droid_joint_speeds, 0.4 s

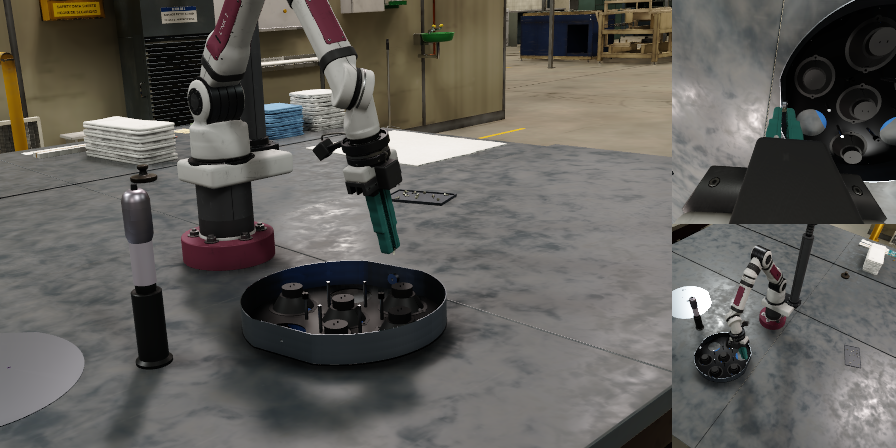R joints 2 31 113 12 44 -37, 375 46 90, 2 24 -97, 9 -97 -24, 6. Camera 1169 -741 435, -73 63 -27, 66 75 -5

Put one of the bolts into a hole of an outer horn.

[0.24, 0.27, -0.49, -0.52, 0.03, -0.02, 0.96]
